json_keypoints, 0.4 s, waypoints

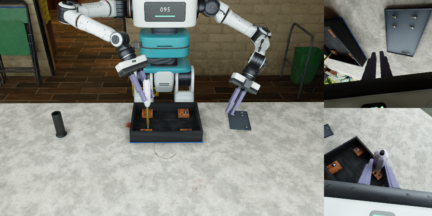R 580 -78 195, 48 43 -77, 67 -74 0, 28. L 500 293 69, 42 -46 -78, 13 89 -44, 12. Base. Camera 1538 -31 781, -83 1 -56, 1 100 0
{"right": {"points": [522.2, -129.6, 287.4, 563.4, -60.5, 195.2, 595.7, -96.2, 195.4]}, "left": {"points": [449.6, 348.0, 163.0, 502.3, 307.4, 61.9, 498.2, 279.4, 75.9]}, "base": [0.0, 0.0, 0.000]}

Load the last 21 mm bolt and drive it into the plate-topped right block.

{"right": {"points": [522.0, -129.9, 288.2, 572.7, -71.0, 196.1, 586.2, -86.0, 196.2]}, "left": {"points": [462.1, 352.1, 166.1, 513.1, 319.6, 61.2, 502.2, 291.2, 69.5]}}
